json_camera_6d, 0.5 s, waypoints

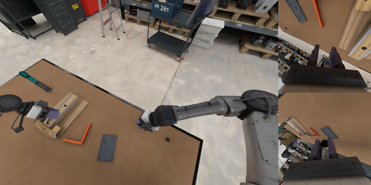R 6 168 507, -62 40 68, 65 74 16, 21. L -475 122 529, 53 42 73, -70 -26 66, 32. Base. Head 0 60. Camera 708, 0 -50 -87
{"right": {"position": [0.006, 0.168, 0.507], "rotation": [0.443, -0.540, 0.715, 0.652, 0.742, 0.157], "gripper": 0.021}, "left": {"position": [-0.475, 0.122, 0.529], "rotation": [-0.471, 0.868, -0.158, -0.704, -0.262, 0.660], "gripper": 0.032}, "base": [0.000, 0.000, 0.000], "head": [0.000, 1.048]}

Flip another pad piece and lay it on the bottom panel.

{"right": {"position": [0.008, 0.108, 0.433], "rotation": [0.198, -0.340, 0.919, 0.239, 0.926, 0.291], "gripper": 0.015}, "left": {"position": [-0.370, 0.112, 0.497], "rotation": [-0.401, 0.916, -0.010, -0.537, -0.227, 0.812], "gripper": 0.032}, "base": [0.000, 0.000, 0.000], "head": [0.001, 1.048]}
